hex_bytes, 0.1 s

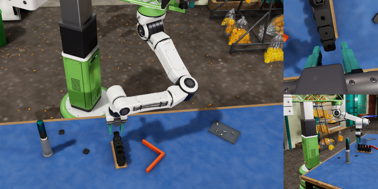R -71 1167 987, -3 100 -1, -98 -3 -22, 44. Base. Camera 1275, 3 68 73, 100 -5 0

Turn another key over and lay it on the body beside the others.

7928DA7DB800876802889800800800
